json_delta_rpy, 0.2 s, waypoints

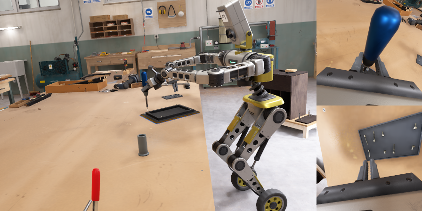R 349 -524 40, -18 -3 -98, 97 18 -18, 8. L 669 -69 174, 54 -66 -52, -78 -63 0, 34. Base. Camera 937 1622 521, -19 -95 -26, -97 22 -8

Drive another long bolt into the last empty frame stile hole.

{"right": {"position": {"x": 0.0, "y": 2.5, "z": -2.0}, "grip": 0.08}, "left": {"position": {"x": -1.6, "y": -1.2, "z": 1.0}, "rotation": {"roll": -0.1, "pitch": -0.1, "yaw": 0.0}, "grip": 0.22}, "base": {"forward": 0.0, "left": -0.1, "turn_left": 0.0}}
